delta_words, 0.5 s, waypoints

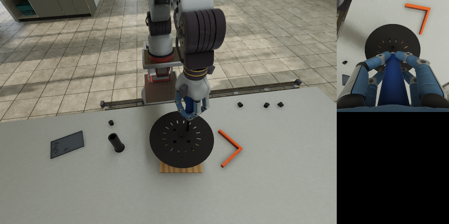R 59 394 313, -1 100 -2, 73 -1 -68, 8, tips 19 -11 145, 18 13 145, -18 6 145, -18 -6 146. Base. Camera 672, -2 78 62, 100 3 0

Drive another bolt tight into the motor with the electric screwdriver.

R left 7 up 66 near 4 tipaway 0 close 8t498518490i505472483m505482490r505521488
